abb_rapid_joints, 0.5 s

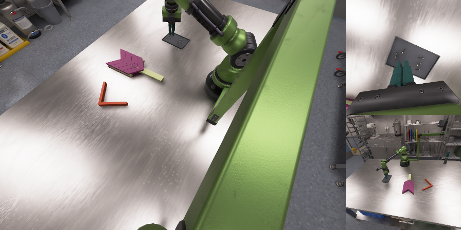R joints -26 55 -70 105 40 70 154, 400 -176 812, 6 -7 -100, -86 -51 -1, 6. Camera 11 450 1282, 21 -34 -92, -85 -52 0
MoveAbsJ [-26.4,55.3,-70.4,104.8,40.3,70.5,154.3], vmax, fine, tool0;
g_MoveTo 6.2;

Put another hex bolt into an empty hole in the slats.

MoveAbsJ [-38.3,39.8,-64.3,116.6,60.5,39.3,120.4], vmax, fine, tool0;
g_MoveTo 4.2;
